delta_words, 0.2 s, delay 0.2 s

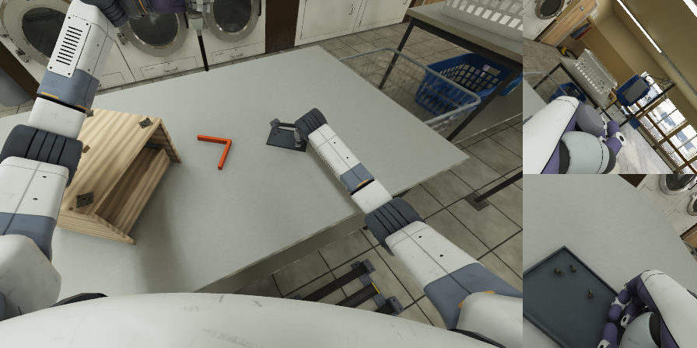R 139 587 576, 1 100 7, 13 -7 99, 0, tips 18 37 104, 19 57 106, 7 43 71, -10 41 63, -21 39 56. L -83 112 515, 89 0 -45, -45 6 -89, 0, tips 35 -65 102, 20 -40 66, 5 -39 66, -9 -34 62, -22 -32 60. Base. Camera 584, 0 81 58, 100 0 0

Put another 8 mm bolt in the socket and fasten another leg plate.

R right 5 down 2 near 1 tipaway 0t500502501i500497500m500500495r500500496l500500497 L right 0 tipaway 0t500499499i501493491m500493490r500490492l499490488 B500500500
